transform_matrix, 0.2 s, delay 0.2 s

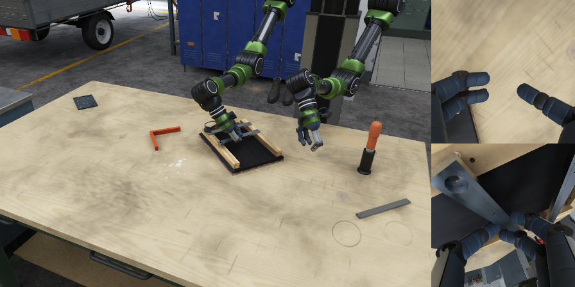R 643 -206 60, -53 29 -79, -75 -60 28, 4, tips 0 -13 144, 12 16 146, -12 1 141. L 668 73 91, 0 14 -99, 79 61 8, 32, tips 0 25 129, 12 -24 131, -12 -24 131. Base. Camera 1758 188 764, -78 -34 -53, -40 92 0
right matrix: 0.396 -0.749 -0.532 0.643 -0.744 -0.601 0.293 -0.206 -0.539 0.279 -0.795 0.060; gripper: 0.004; thumb: 0.000 -0.013 0.144; index: 0.012 0.016 0.146; middle: -0.012 0.001 0.141
left matrix: -0.614 0.789 -0.002 0.668 0.781 0.609 0.138 0.073 0.110 0.083 -0.990 0.091; gripper: 0.032; thumb: 0.000 0.025 0.129; index: 0.012 -0.024 0.131; middle: -0.012 -0.024 0.131
base: 0.000 0.000 0.000

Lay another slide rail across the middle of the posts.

right matrix: 0.394 -0.751 -0.531 0.644 -0.745 -0.599 0.295 -0.206 -0.539 0.279 -0.795 0.058; gripper: 0.000; thumb: 0.000 -0.006 0.142; index: 0.012 0.002 0.141; middle: -0.012 0.006 0.144
left matrix: -0.614 0.789 -0.002 0.668 0.781 0.609 0.138 0.074 0.110 0.083 -0.990 0.091; middle: -0.012 -0.024 0.130
